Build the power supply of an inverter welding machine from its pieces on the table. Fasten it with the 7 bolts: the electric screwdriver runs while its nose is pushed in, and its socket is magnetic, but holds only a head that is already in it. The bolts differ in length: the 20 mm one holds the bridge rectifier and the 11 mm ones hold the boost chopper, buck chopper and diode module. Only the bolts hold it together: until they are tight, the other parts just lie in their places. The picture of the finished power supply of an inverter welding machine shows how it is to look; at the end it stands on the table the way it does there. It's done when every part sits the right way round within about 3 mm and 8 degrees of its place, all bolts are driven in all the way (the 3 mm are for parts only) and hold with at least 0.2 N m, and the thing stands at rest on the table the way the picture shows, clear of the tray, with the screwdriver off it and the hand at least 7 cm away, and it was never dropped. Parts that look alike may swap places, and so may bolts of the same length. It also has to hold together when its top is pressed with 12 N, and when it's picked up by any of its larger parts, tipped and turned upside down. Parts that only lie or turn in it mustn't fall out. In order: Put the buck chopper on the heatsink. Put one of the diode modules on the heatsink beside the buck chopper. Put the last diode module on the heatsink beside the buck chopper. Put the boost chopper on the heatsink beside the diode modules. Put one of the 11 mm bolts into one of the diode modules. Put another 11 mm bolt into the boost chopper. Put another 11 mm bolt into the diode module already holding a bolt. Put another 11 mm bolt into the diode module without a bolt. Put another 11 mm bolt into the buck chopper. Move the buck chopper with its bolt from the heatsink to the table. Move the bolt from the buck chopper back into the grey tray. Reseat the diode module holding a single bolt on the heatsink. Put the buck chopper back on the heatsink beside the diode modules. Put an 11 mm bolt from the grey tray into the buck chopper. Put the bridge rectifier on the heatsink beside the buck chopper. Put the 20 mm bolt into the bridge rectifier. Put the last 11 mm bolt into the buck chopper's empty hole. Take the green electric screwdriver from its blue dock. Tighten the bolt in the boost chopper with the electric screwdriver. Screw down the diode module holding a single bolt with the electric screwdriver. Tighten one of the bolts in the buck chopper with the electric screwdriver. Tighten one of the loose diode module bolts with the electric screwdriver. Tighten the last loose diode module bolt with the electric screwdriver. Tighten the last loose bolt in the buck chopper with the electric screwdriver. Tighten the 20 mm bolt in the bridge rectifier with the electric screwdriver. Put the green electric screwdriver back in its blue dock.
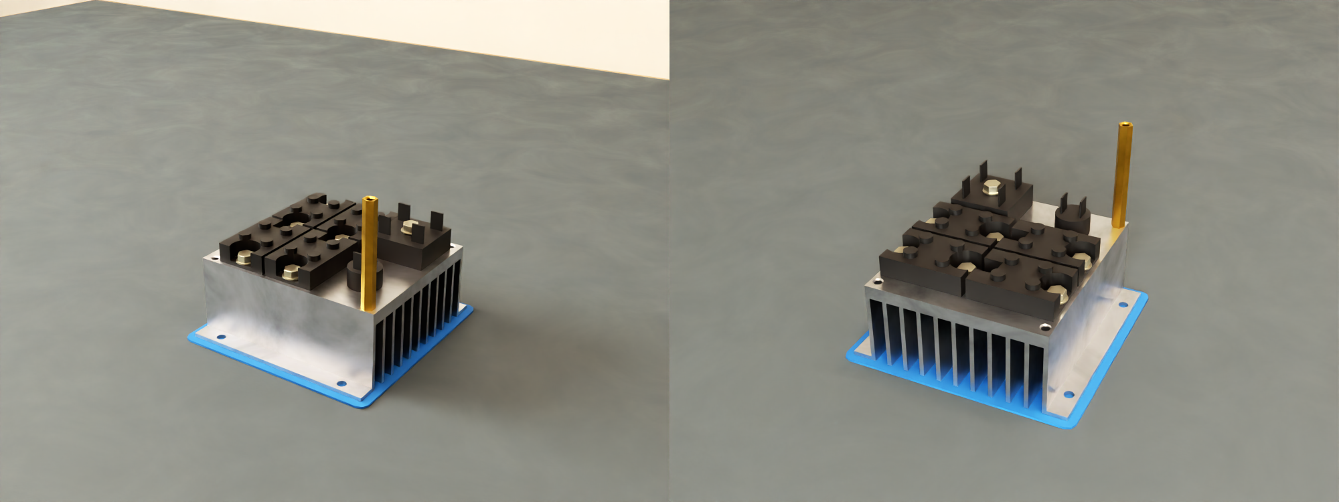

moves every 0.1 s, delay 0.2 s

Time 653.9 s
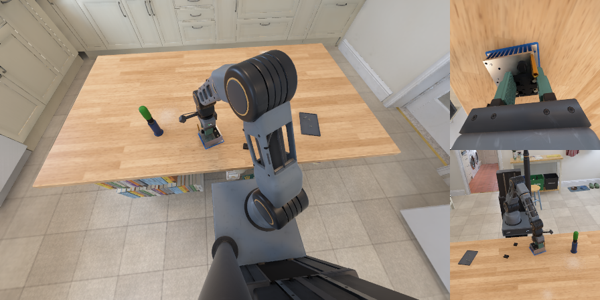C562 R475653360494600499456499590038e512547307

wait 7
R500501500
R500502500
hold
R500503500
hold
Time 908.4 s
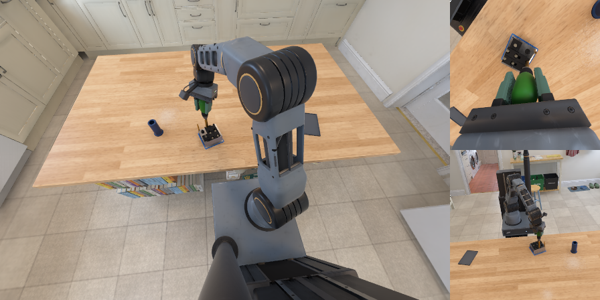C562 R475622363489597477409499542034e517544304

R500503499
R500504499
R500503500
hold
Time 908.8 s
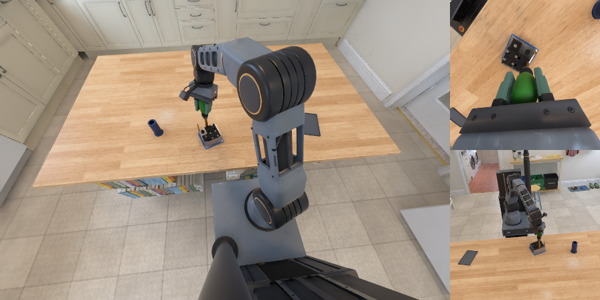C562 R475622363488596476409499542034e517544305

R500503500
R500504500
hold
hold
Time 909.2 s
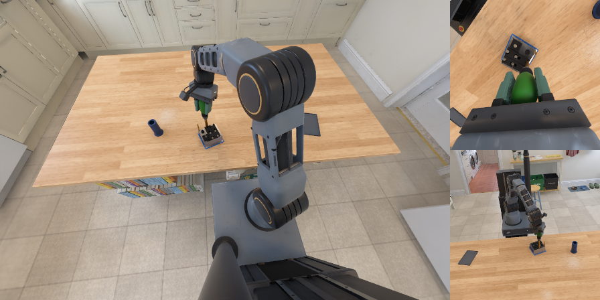C562 R475622363488596476409499542034e517544305

hold
R500504500
hold
hold
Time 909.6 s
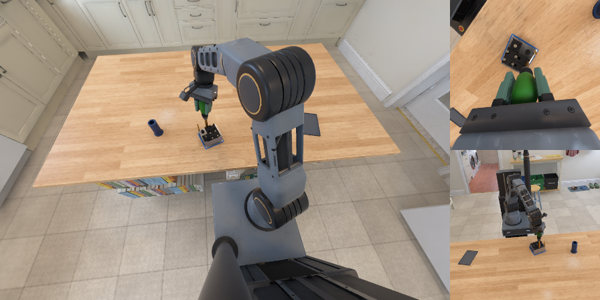C562 R475623363488596476409499542034e517544305

R500504500
hold
hold
hold
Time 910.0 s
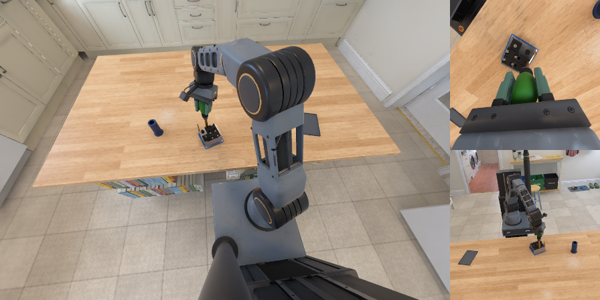C562 R475623363488596476409499542034e517544305

R500504500
hold
R500504500
hold
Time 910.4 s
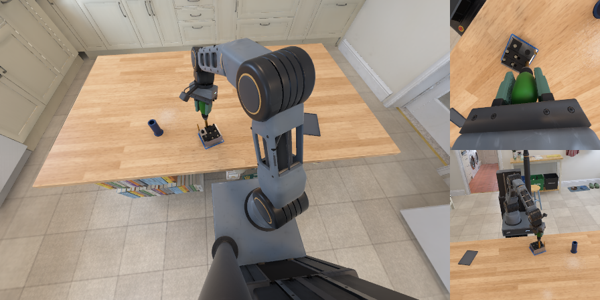C562 R475623363488596476409499542034e517544305

R500504500
hold
R500504500
hold
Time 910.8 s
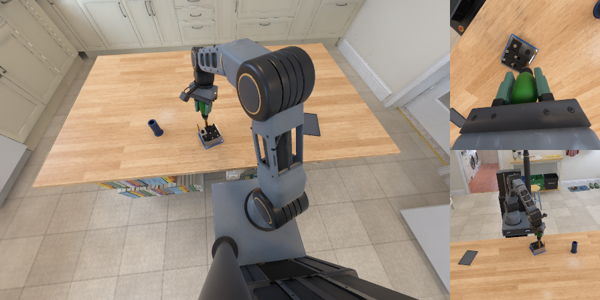C562 R475623363488596476409499542034e517544305

R500504500
hold
R500504500
hold
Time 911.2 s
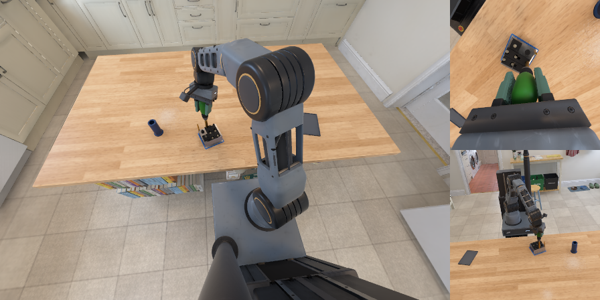C562 R475624363488596476409499542034e517544305

R500504500
hold
R500504500
hold
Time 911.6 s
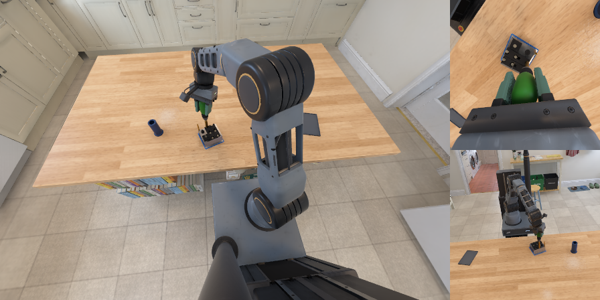C562 R475624363488596476409499542034e517544305

R500504500
hold
R500505500
hold
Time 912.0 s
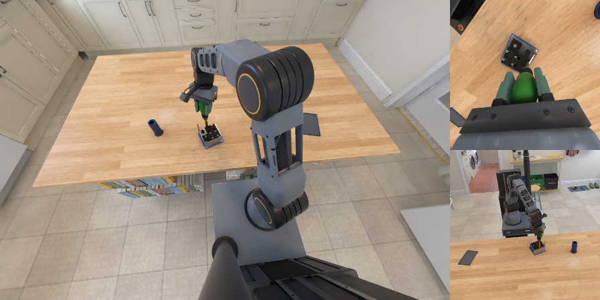C562 R475624363489596476409500541034e517544305

R500504500
hold
hold
hold
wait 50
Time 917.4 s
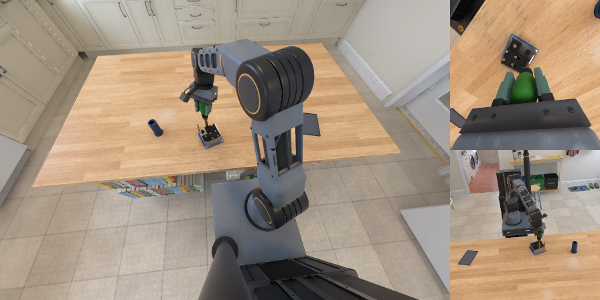C562 R475624363489596476409500542034e517544305

hold
hold
hold
hold
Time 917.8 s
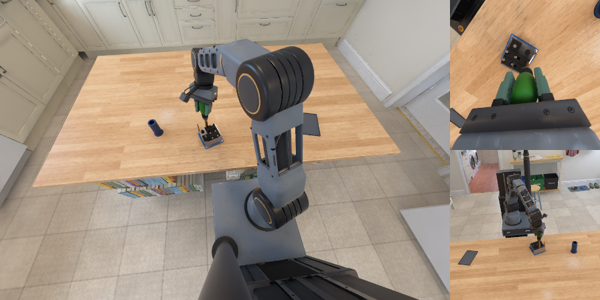C562 R475624363489596476409499542034e517544305

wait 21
R500502500
R501499500
R501495501
R501491500
R502487498
R504487492500500500500
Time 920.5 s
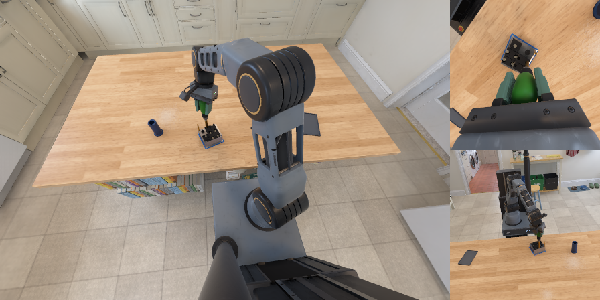C562 R475623363488596476409499542034e517544305

R506493488
R508498484
R509499482
R508499481
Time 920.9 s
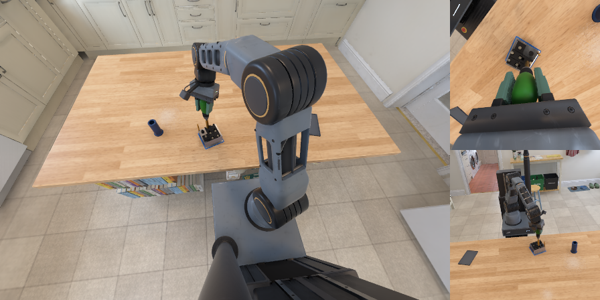C562 R477619359488596476409499542034e519542301

R508498482
R509498482
R508499484
R506501489
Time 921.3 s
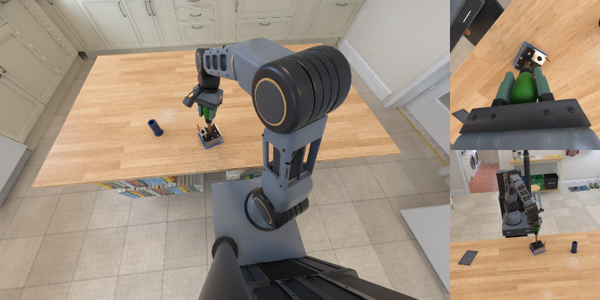C562 R480619351488596476409499542034e523539295

R503502494
R501503497
R500503499
R500503500
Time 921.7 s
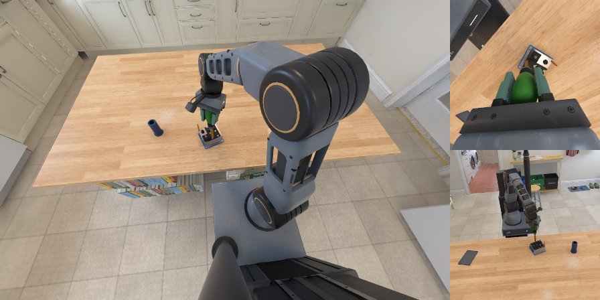C562 R483620347488596476409499542034e525537291

R501502501
R501502501
hold
R500500500
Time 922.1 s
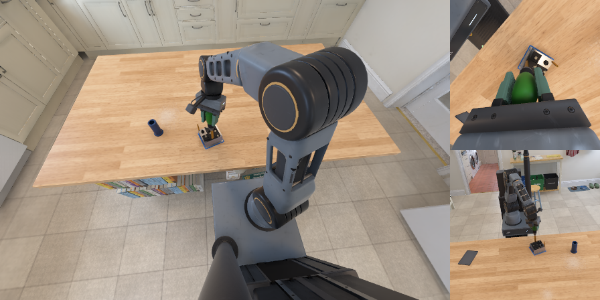C562 R483621347488596476409499542034e524537291

hold
hold
hold
hold
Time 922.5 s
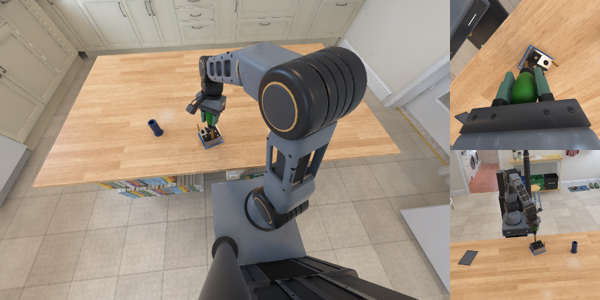C562 R483621347488596476409499542034e524537291

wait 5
R500500500
R500502500
R500503500
hold
R501504500
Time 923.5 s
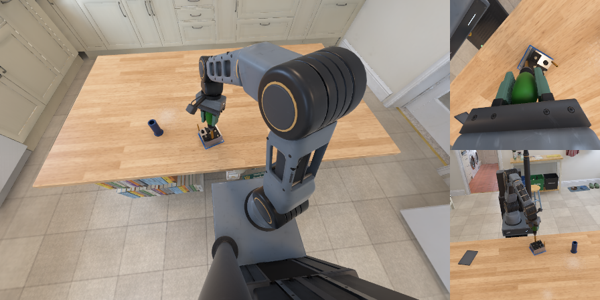C562 R482621347488596476409499542034e524537291

hold
hold
R500503499
R500503500
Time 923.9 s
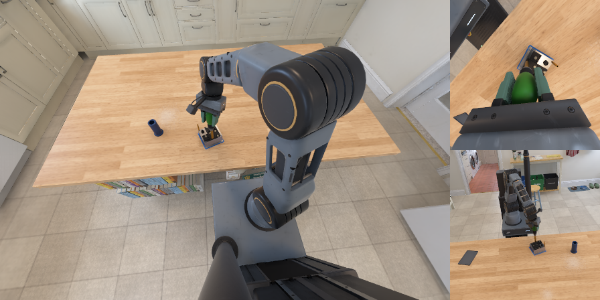C562 R482622347488596476409499542034e524537292

R500503500
R500503500
hold
R500504499
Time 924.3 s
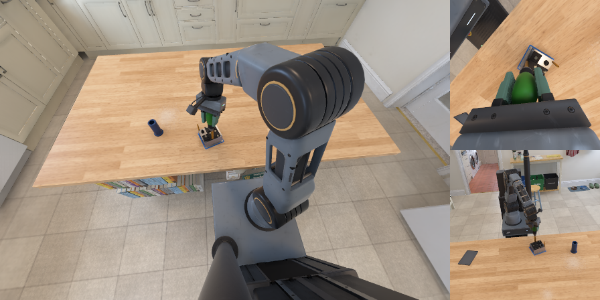C562 R483622347488596476409499542034e524538292

hold
hold
R500503500
hold
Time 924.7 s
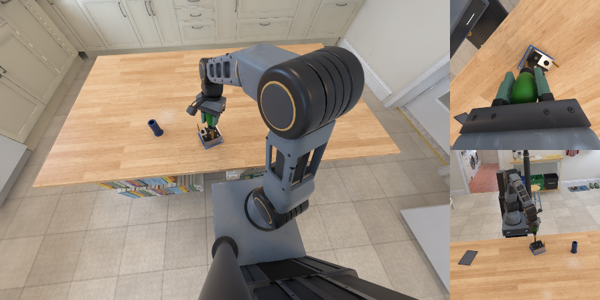C562 R483623347488596476409499542034e524538292

R500504500
hold
hold
hold
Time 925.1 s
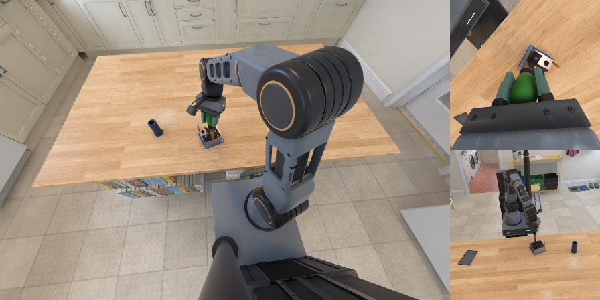C562 R483623347488596476409499542034e524538292

hold
R500504499
hold
hold
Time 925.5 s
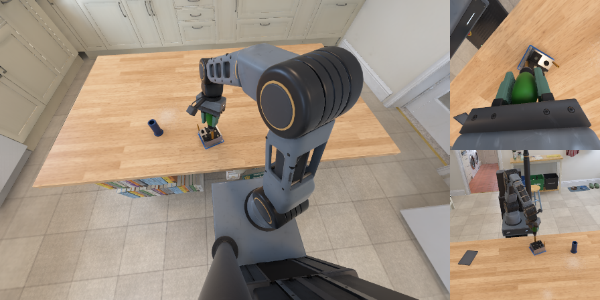C562 R483623347488596476409499542034e524538292

hold
R500504500
hold
hold
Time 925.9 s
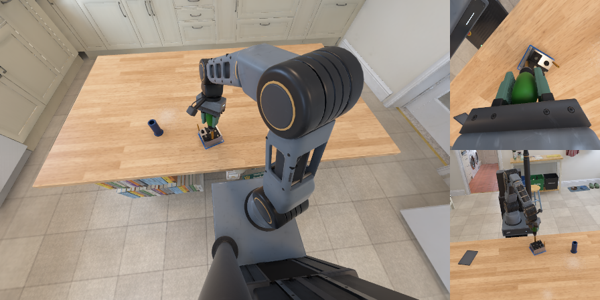C562 R483623347488596476409499542034e524538292

hold
hold
R500504500
hold
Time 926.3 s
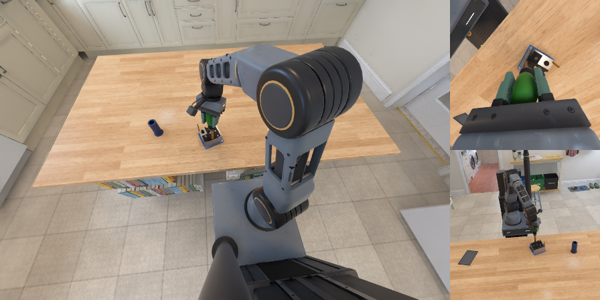C562 R483623347488596476409499542034e524538292

hold
hold
R500504499
hold
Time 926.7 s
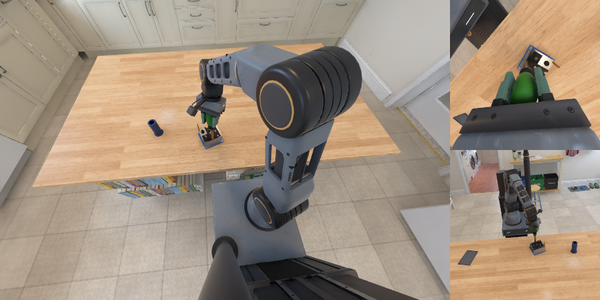C562 R483624347488596476409499542034e524538292

hold
hold
R500504500
hold
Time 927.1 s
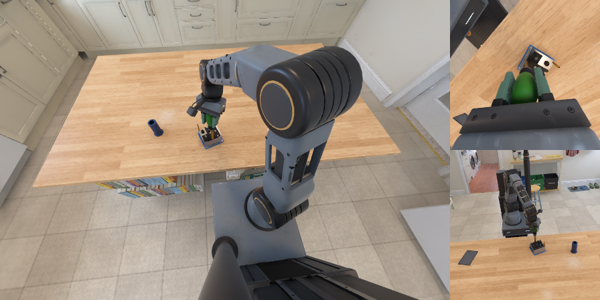C562 R483624347488596476409499542034e524538292

hold
hold
hold
hold
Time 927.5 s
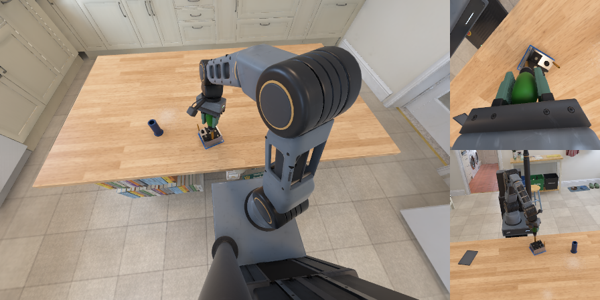C562 R483624347488596476409499542034e524538293

hold
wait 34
R500501500
R501497500
R501493500
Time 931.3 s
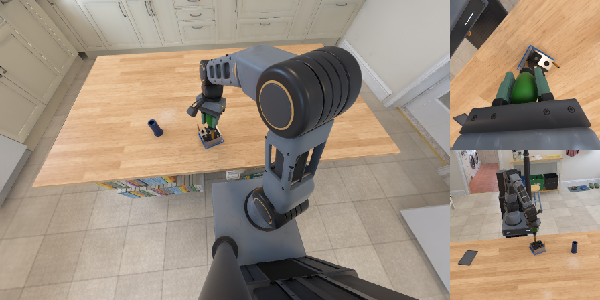C562 R483624347488596476409499542034e524538292

R501489500
R504486502
R508490504
R511495506
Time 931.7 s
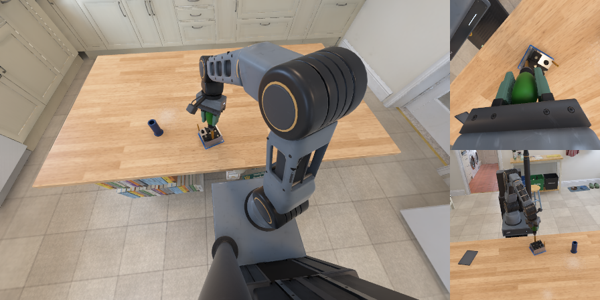C562 R483620347488596476409499542034e524537291

R513498507
R511500506
R507502503
R503503501
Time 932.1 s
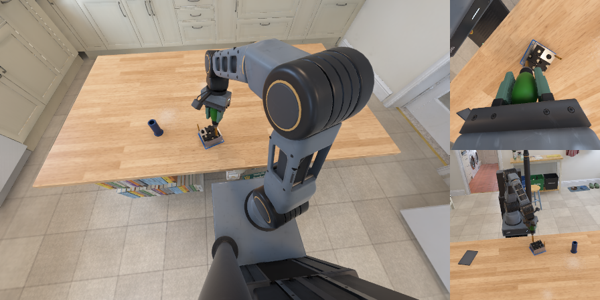C562 R488619349488596476409499542034e526537291

R501503500
R500503500
R499503500
R500502500
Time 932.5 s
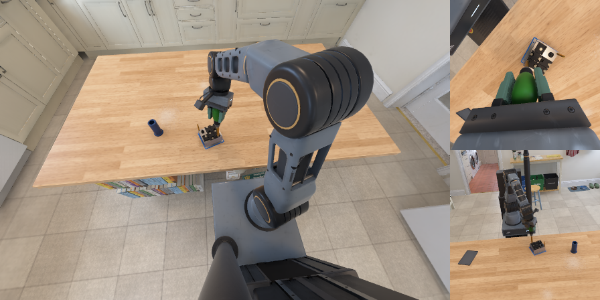C562 R489620350488596476409499542034e526537292

R500501500
hold
R500500500
hold
hold
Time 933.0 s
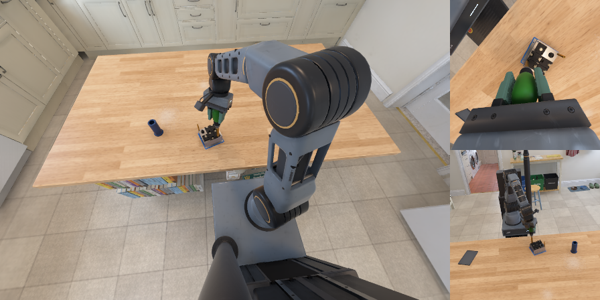C562 R489621350488596476409499542034e526537292

hold
hold
hold
hold
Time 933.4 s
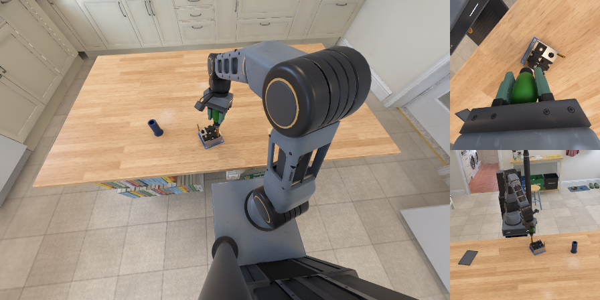C562 R489621350488596476409499542034e526537292

hold
hold
R500501500
R500503500
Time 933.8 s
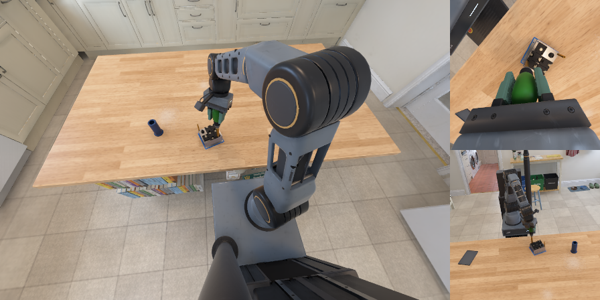C562 R489621350488596476409499542034e526537292

R500504500
R500505500
hold
hold
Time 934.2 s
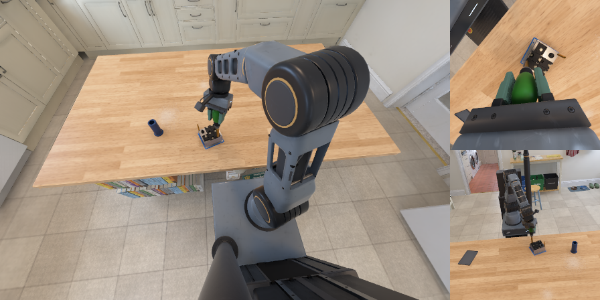C562 R489622350488596476409499542034e526538293

hold
R500503500
R501504500
hold
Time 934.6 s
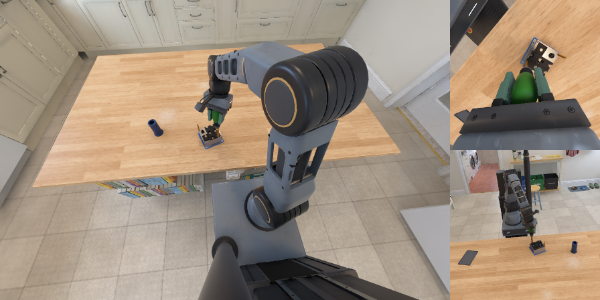C562 R489623350488596476409499542034e525538293

hold
R500503500
R500504500
hold
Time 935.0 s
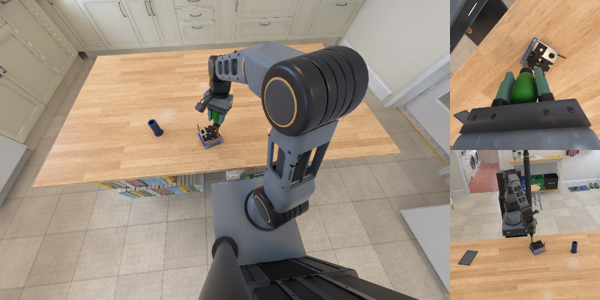C562 R489623350488596476409499542034e526538293

hold
hold
R500504500
hold
